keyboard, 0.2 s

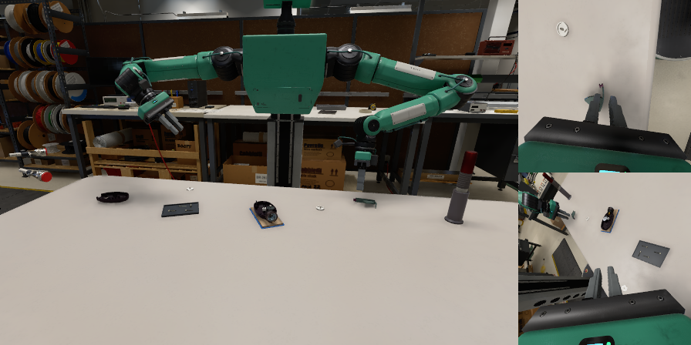R -274 162 917, 70 71 -12, -56 43 -71, 12. L 352 358 885, -7 97 -23, 41 24 88, 18. Base. Camera 1170, 0 33 95, 100 0 0

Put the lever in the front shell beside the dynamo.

L> d3 f2 s2
